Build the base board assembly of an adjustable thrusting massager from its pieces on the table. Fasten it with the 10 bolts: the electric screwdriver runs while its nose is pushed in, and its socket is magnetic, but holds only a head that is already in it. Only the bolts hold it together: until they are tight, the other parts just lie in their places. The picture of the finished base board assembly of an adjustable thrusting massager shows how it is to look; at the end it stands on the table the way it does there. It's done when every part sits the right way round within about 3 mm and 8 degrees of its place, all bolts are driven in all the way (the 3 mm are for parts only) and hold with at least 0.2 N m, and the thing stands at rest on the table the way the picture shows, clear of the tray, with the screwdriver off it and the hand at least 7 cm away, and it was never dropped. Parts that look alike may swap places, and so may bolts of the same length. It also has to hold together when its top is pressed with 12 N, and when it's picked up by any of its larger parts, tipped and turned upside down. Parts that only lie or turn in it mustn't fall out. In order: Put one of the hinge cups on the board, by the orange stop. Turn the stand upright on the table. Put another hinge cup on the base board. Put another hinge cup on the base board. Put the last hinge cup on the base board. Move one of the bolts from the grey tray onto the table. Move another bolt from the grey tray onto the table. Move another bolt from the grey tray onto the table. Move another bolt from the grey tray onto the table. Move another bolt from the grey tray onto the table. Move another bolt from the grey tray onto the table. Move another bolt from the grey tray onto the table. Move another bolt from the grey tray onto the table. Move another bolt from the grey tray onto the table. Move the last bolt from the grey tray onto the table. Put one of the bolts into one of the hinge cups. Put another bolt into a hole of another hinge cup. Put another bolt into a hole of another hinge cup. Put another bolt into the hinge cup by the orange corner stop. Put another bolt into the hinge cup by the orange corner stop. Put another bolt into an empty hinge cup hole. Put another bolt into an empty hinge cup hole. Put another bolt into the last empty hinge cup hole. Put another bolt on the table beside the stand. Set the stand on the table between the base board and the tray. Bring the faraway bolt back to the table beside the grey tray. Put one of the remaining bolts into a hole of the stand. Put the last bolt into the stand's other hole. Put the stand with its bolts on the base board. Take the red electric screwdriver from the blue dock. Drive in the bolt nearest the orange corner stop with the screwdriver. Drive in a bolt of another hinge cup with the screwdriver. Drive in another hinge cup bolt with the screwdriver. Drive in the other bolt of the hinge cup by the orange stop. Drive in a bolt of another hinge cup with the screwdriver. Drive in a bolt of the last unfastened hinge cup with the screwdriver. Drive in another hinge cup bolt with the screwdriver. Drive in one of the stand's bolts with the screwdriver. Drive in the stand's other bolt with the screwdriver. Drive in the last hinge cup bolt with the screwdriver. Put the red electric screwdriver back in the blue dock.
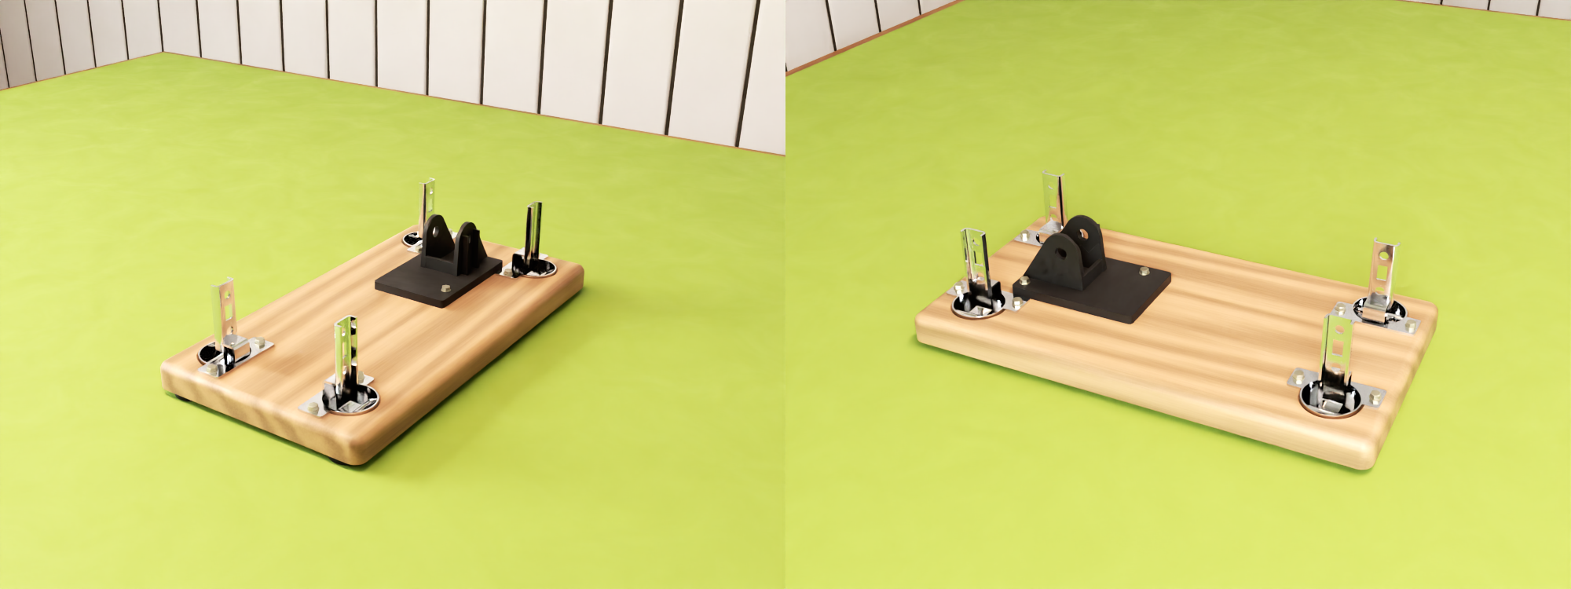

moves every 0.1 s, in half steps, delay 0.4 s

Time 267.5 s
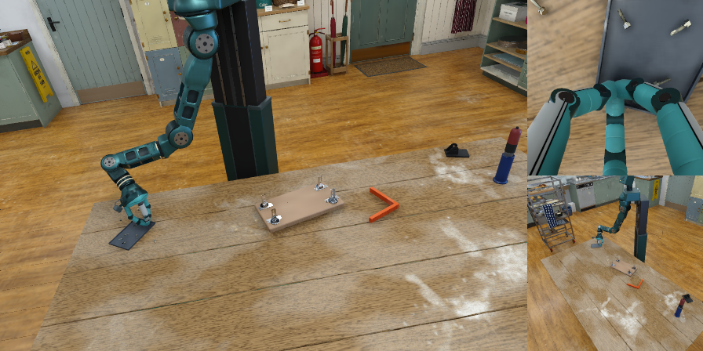C534 R372709505514598485430520568000t500496652i505503651m494503652e412644549

R487468521t500506497i493496496m507496496
R487474519t500507496i492495495m508495495
Rt500508496i491495495m509495495
R498498501t500509495i490494493m510494493
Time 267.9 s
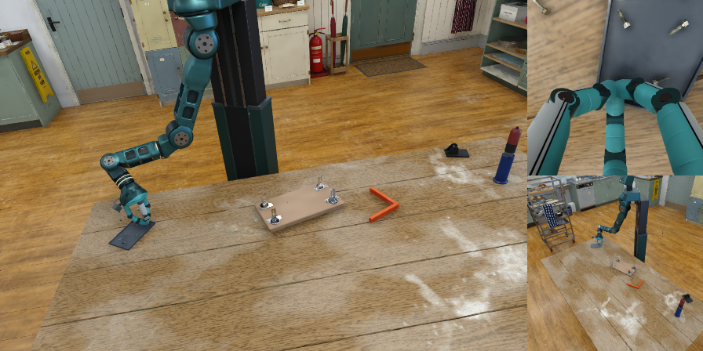C534 R372708505514598486430520568000t500495652i505503652m494503652e412644549

Rt500510495i489494493m511494493
Rt500511494i488493492m512493492
Ri487492491m513493491
Rt500512493i486492491m514492491
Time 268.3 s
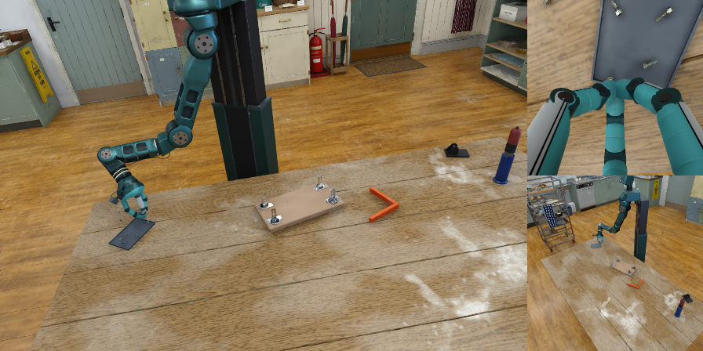C534 R370703508514598485430521568000t500495652i505503651m495503651e411644551

hold
hold
Ri486492490
Rm514492490
R502498499
